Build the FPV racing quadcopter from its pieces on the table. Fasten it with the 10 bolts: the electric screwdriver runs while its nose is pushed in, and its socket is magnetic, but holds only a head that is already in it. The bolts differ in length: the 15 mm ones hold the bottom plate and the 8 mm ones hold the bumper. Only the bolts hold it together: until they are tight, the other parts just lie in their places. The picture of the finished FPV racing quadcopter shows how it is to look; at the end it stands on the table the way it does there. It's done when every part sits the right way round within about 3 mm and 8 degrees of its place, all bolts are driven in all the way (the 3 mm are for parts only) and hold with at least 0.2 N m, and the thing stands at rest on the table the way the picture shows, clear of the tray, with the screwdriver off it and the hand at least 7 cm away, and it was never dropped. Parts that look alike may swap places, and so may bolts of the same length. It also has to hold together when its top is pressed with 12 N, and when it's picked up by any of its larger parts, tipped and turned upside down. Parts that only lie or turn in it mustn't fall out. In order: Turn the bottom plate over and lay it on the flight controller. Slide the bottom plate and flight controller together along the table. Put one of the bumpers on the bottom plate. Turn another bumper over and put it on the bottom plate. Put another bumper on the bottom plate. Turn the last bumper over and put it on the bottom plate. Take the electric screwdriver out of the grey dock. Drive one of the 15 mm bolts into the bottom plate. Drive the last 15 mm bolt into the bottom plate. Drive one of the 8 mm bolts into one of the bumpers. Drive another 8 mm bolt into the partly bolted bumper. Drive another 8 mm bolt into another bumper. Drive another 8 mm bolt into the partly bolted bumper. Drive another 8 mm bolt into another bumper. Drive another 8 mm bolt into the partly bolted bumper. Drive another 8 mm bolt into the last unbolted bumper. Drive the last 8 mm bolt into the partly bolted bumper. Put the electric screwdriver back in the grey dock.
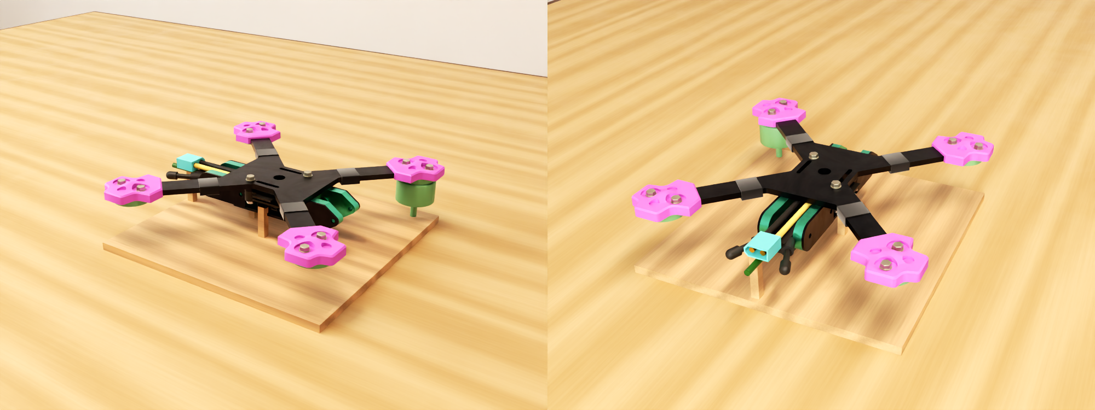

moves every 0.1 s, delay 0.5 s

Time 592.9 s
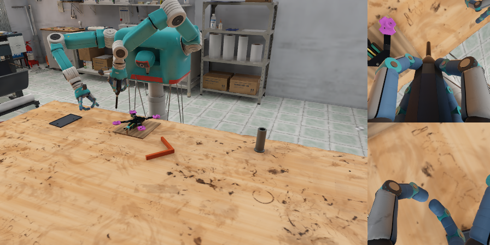C526 R371642580547583470413550504006t500490611i596500608m500510611r404500609e310565650 L416609568481596522404477518027t500520622i520500622m500480622r480500622e487517563

R492498503516530495500 L502501504i465497475r535497473
R491498502515531495500 L500499501500500500500i465497475r535497473
R491498501515532495500 Li465497475r535497474
R491497502514532496500 Li465497475r535497474
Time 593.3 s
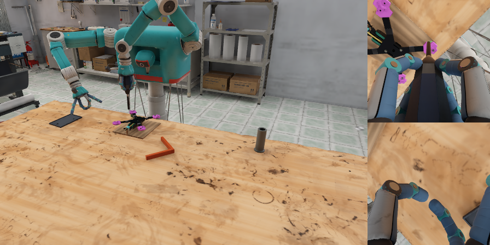C526 R367643581542587473431550552006t500490611i596500608m500510611r404500609e311562650 L425612580498600503411497546027t500520622i520500622m500480622r480500622e477507575

R492498502514532496500e501492497 Li465497475r535497474
R492499502513532496500 L501497501i465497475r535497473
R492499501513532496500 Li465497475r535497473
R491499502512532497500 Li465497475r535497474
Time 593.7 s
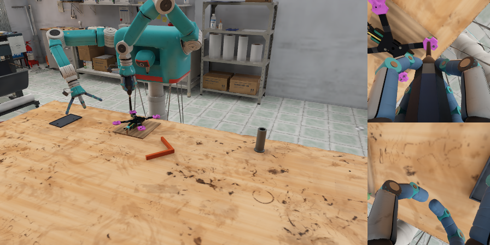C526 R363642581536590475467537587006t500490611i596500608m500510611r404500609e311559649 L426613582501600500413501550027t500520622i520500622m500480622r480500622e475506578

R491498501512532497500 Li465497475r535497474
R491498501511533497500 Li465497475r535497474
R491499501511533497500e502494496 Li465497475r535497473
R491500502511533498500 Li465497475r535497473
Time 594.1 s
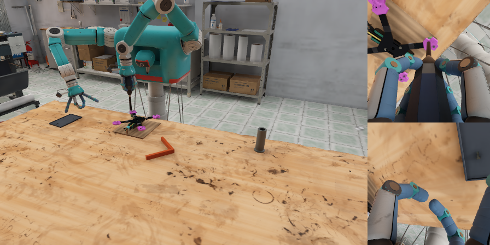C526 R358643581530593478520516597006t500490611i596500608m500510611r404500609e311557648 L426613582501600500413501550027t500520622i520500622m500480622r480500622e475506578

R491500501510533498500 Li465497475r535497474
R491501502509534499500 Li465497475r535497474
R490501502509534499500 Li465497475r535497474
R491502502509534499500 L500497501i465497475r535497473
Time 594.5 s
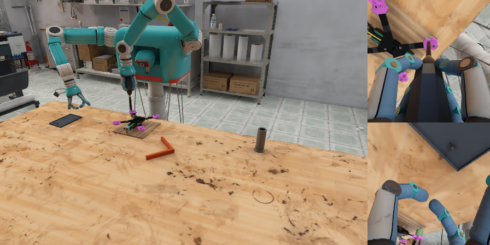C526 R355643582525595481558501581006t500490611i596500608m500510611r404500609e312556647 L426613582501600500413501550027t500520622i520500622m500480622r480500622e475506578

R492503501508534499500 Li465497475r535497473
R492504501507534499500e503498495 Li465497475r535497474
R491507502506534500500 Li465497475r535497474e502501502
R492510502506532500500 Li465497475r535497474
